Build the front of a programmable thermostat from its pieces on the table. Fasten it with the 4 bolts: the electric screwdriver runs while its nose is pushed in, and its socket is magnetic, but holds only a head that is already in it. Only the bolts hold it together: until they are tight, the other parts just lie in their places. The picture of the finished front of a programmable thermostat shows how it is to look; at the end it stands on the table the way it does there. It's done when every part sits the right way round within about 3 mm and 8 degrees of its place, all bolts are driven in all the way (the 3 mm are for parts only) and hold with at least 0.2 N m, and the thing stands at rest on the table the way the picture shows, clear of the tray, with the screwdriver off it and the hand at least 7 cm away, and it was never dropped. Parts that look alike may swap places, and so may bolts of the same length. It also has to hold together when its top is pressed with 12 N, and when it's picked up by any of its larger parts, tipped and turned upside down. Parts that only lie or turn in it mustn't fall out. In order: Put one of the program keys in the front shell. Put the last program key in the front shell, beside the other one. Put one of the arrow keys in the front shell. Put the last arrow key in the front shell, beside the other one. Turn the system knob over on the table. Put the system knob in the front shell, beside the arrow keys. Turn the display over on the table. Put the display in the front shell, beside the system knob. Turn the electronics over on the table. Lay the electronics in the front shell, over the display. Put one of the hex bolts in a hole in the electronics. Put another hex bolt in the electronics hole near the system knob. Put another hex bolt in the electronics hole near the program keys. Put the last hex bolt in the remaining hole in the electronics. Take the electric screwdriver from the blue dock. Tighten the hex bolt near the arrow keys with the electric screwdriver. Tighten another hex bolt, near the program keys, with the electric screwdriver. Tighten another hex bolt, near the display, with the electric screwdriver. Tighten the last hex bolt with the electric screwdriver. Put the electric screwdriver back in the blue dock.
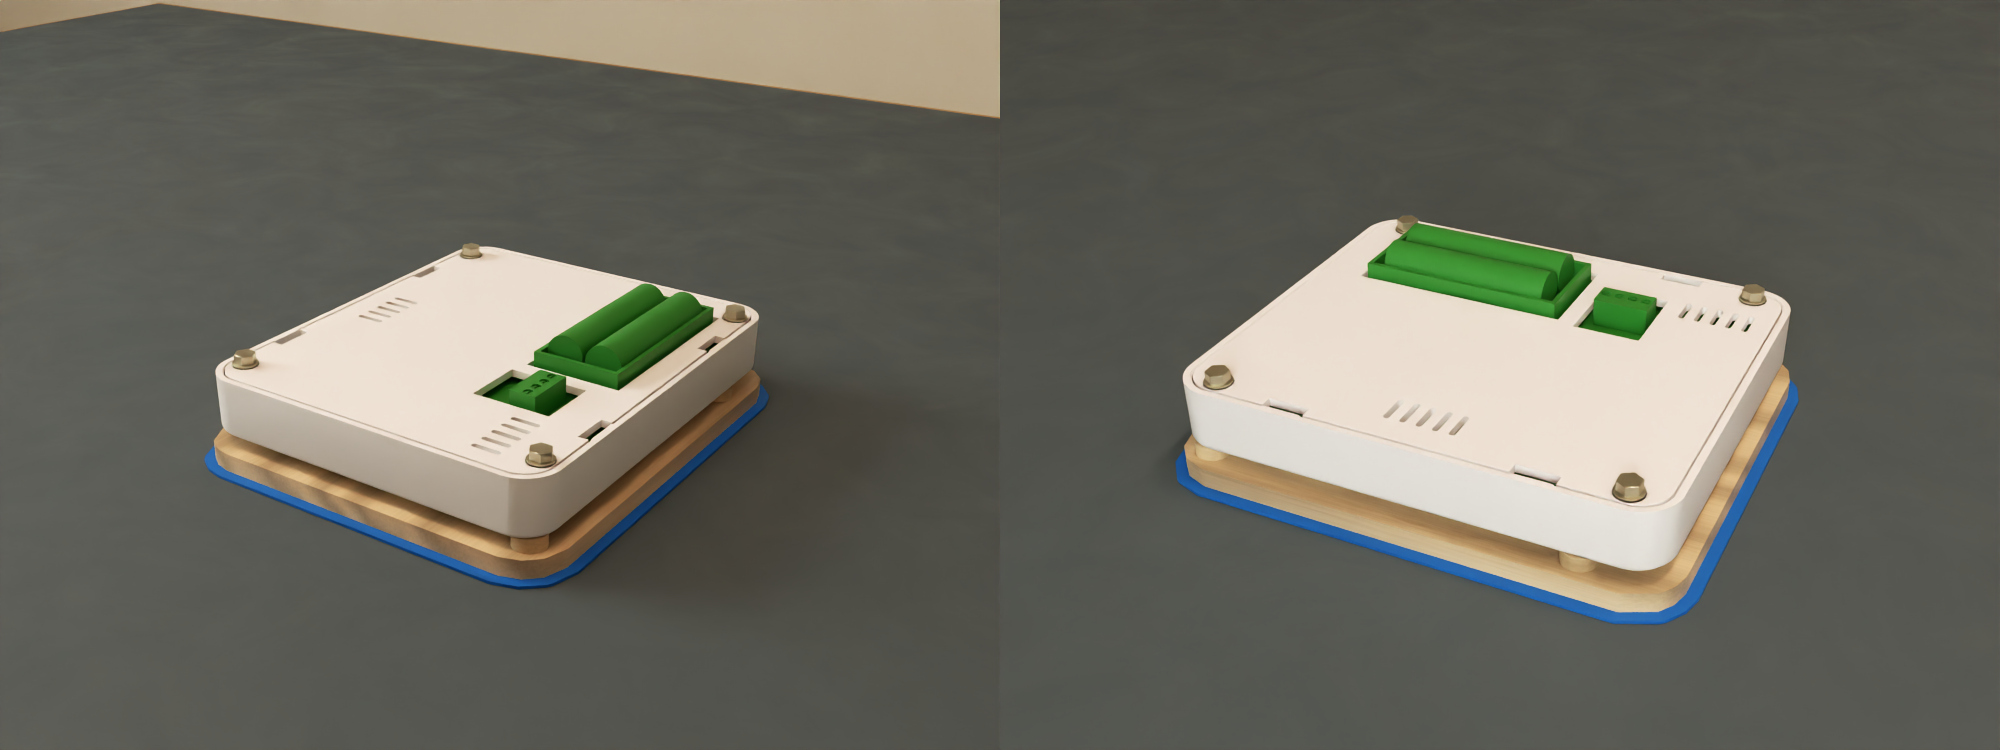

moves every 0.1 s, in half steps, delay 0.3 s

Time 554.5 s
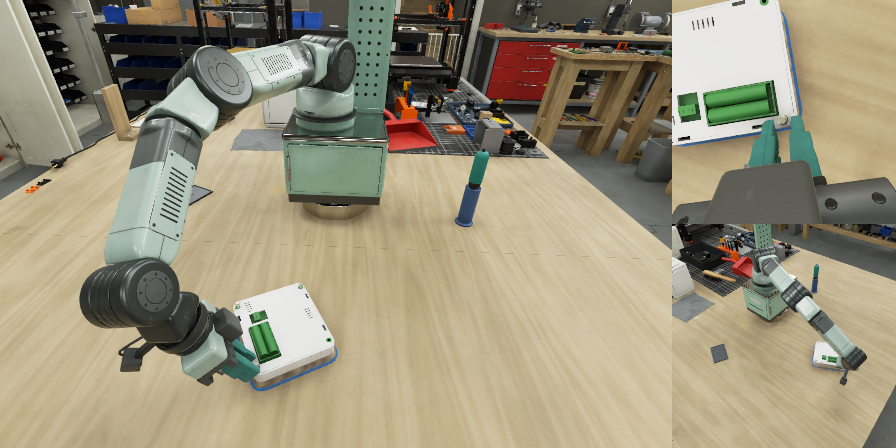C534 R470623331541589520545500411015e452534392

hold
hold
hold
hold
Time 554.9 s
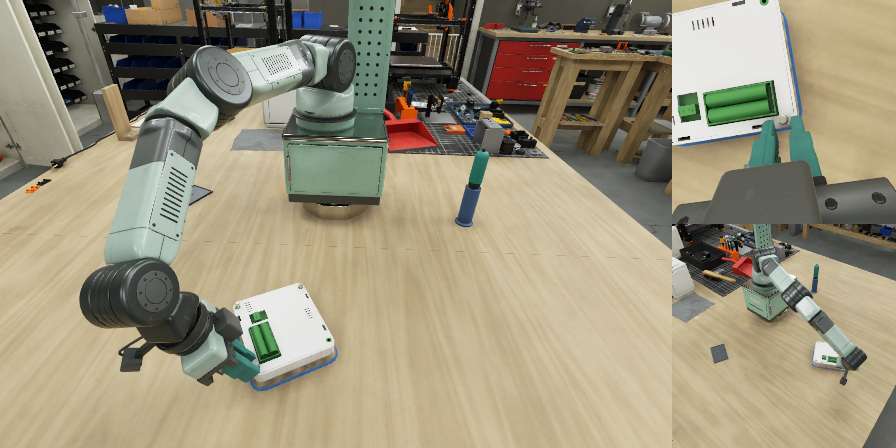C534 R470623331541589520545500411015e452534392

hold
hold
hold
hold
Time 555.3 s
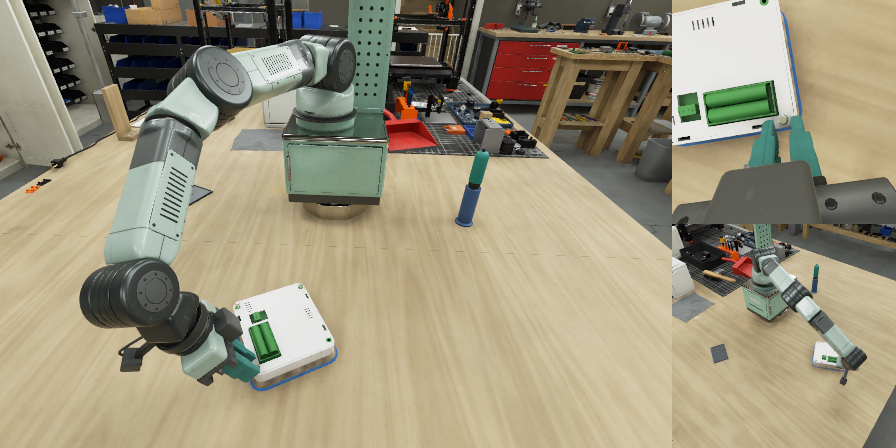C534 R470623331541589520545500411015e452534392

hold
hold
hold
hold
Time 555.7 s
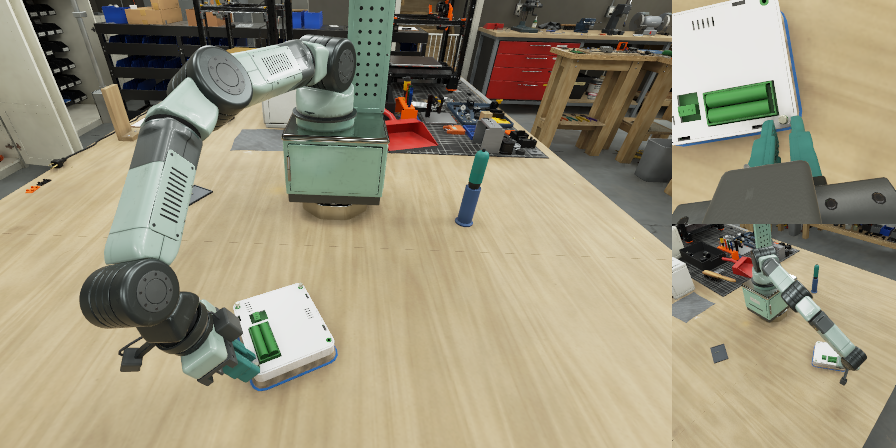C534 R470623331541589520545500411015e452534392

hold
hold
hold
hold
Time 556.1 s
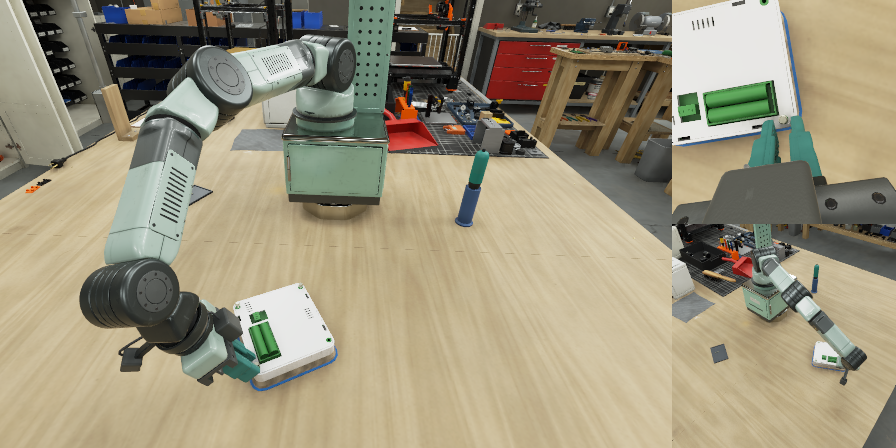C534 R470623331541589520545500411015e452534392

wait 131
R498496499
R494490498
R493486497
R493486497
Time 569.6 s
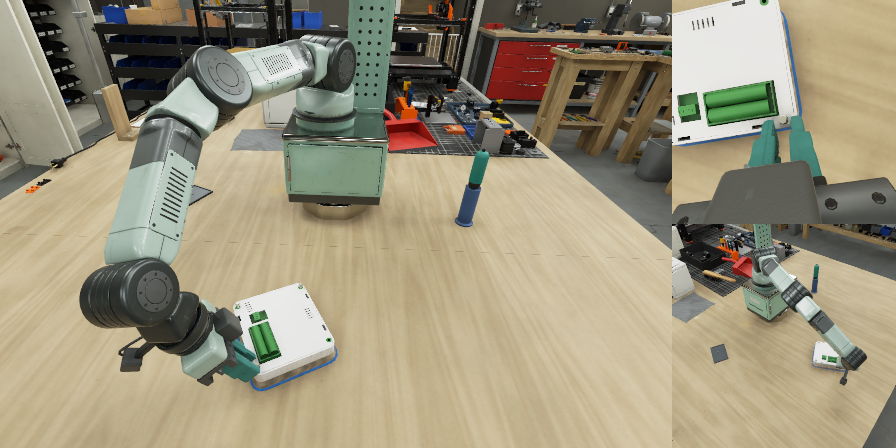C534 R470623331541589520545500411015e452534392

R492480501499504502500
R485472509498510503517
R467474525497522507500
R444484545497538513500
